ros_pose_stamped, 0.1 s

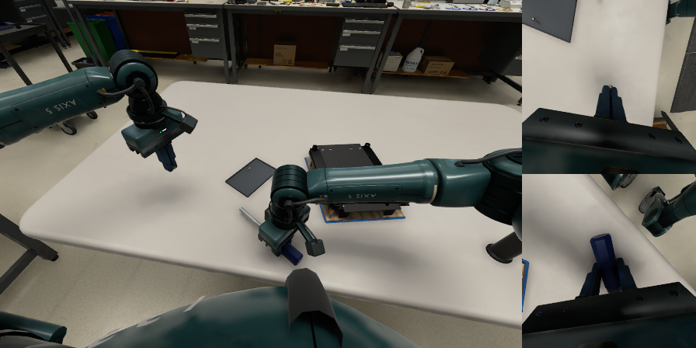R 356 7 773, 0 0 -100, -82 58 0, 29. L 440 290 913, 3 3 -100, -93 37 -1, 2. Base. Head 10 45. Camera 109 14 1257, 70 12 -71, 17 -98 0
right_pose: {position: {x: 0.3557, y: 0.0069, z: 0.7734}, orientation: {x: 0.461, y: -0.888, z: 0.001, w: 0.002}}
right_gripper: {position: 0.0286}
left_pose: {position: {x: 0.4402, y: 0.2902, z: 0.9132}, orientation: {x: -0.561, y: 0.828, z: 0.005, w: 0.020}}
left_gripper: {position: 0.0017}
base: {forward: 0.0000, left: 0.0000, turn_left: 0.000}
head: {pan: 0.174, tilt: 0.787}

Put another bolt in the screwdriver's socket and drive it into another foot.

right_pose: {position: {x: 0.3554, y: 0.0058, z: 0.7799}, orientation: {x: 0.461, y: -0.888, z: 0.001, w: 0.002}}
right_gripper: {position: 0.0000}
left_gripper: {position: 0.0000}
base: {forward: 0.0001, left: 0.0000, turn_left: 0.000}
head: {pan: 0.173, tilt: 0.788}
